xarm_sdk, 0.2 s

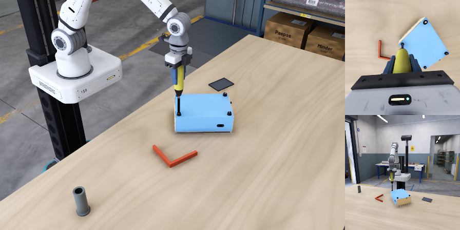R 559 144 268, 0 0 -100, -5 100 0, 38. Base. Camera 1318 -759 978, -53 60 -60, 75 66 0
arm.set_servo_cartesian([558.7, 144.4, 267.9, -179.9, 0.1, -177.4])
arm.set_gripper_position(290)
base.move(0.0, 0.0, 0.0)

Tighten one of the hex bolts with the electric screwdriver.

arm.set_servo_cartesian([560.3, 144.4, 268.7, -179.9, -0.2, -177.4])
arm.set_gripper_position(213)
base.move(0.2, 0.0, 0.0)
